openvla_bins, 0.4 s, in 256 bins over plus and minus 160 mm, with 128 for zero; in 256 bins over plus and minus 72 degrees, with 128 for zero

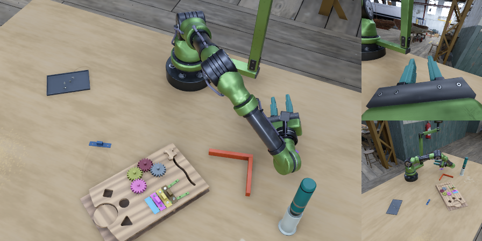R 302 -58 1180, 9 -77 63, 93 -16 -33, 32. Camera 993, 0 -63 -78

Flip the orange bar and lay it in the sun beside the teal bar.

125 133 128 103 141 81 87
